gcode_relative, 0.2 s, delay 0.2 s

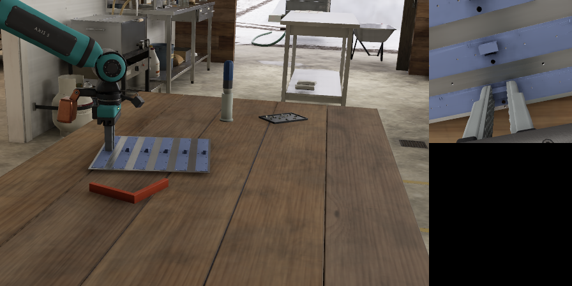R 619 194 24, -1 0 -100, -4 -100 0, 17. Base. Camera 839 -1360 502, 4 96 -29, 100 -4 3

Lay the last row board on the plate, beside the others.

G91 G1 X-0.2 Y-0.3 Z0.3 A0.0 B0.0 C0.0 S0.0
